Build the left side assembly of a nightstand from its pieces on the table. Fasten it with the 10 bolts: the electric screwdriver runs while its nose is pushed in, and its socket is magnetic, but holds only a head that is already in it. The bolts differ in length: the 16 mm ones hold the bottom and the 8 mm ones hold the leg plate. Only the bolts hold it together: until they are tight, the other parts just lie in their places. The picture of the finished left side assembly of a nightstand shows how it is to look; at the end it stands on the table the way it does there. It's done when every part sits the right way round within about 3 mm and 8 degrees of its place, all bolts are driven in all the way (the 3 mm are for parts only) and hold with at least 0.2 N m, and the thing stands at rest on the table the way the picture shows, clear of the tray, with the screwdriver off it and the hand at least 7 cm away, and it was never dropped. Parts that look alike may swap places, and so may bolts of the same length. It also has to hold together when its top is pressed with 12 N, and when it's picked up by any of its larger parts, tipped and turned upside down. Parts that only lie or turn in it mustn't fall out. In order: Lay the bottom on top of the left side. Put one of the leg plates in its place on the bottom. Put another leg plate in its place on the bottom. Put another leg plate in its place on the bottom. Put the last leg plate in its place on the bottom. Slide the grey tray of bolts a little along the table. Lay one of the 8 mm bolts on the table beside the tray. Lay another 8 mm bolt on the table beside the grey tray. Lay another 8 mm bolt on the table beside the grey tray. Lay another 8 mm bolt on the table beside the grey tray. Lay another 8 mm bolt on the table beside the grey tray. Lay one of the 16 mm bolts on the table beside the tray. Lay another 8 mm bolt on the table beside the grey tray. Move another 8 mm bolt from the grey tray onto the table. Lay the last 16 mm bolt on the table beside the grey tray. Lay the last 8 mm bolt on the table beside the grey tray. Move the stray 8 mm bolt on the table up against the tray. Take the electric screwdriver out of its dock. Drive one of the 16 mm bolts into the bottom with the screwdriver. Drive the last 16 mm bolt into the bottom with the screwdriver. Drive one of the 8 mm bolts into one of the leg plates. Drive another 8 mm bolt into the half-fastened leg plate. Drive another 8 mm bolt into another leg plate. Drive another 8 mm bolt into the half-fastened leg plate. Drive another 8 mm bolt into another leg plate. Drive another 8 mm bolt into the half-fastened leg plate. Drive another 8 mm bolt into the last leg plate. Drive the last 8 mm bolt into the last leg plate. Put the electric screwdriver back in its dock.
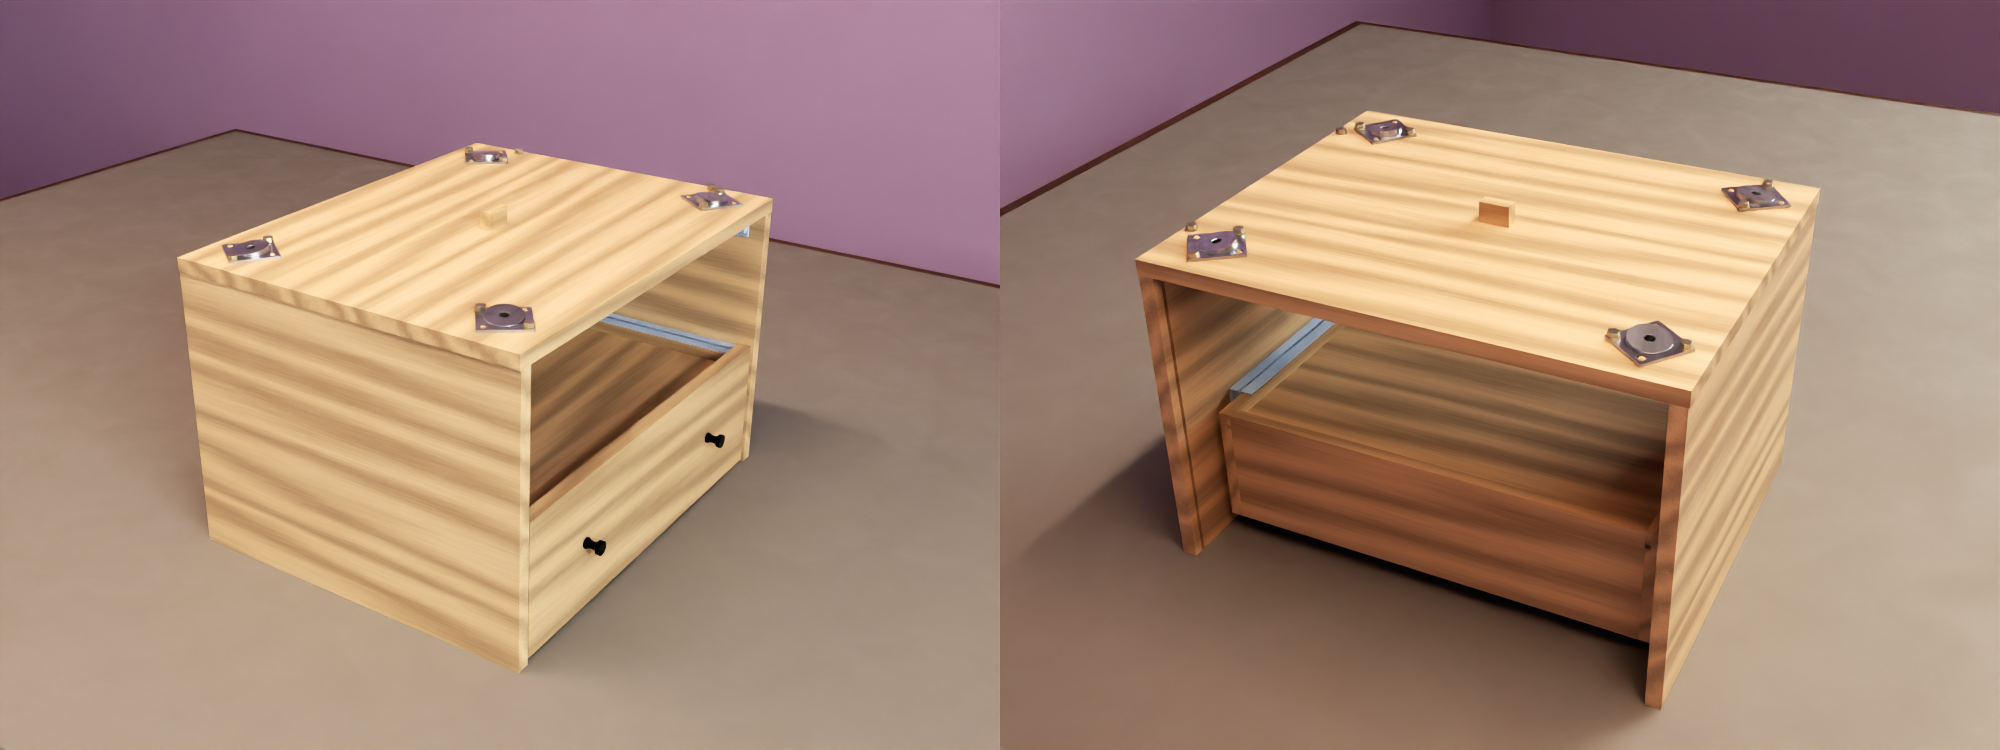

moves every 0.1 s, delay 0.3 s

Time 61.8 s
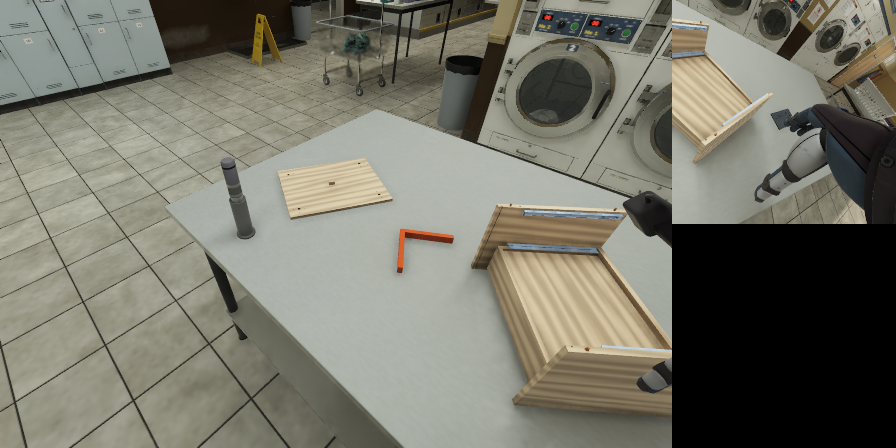C542 R577565279500600501600500506080t513490603i518589604m503590605r489590602l476588586e569485222 E542542

B505564513
B504560512
B504554511
B504547509
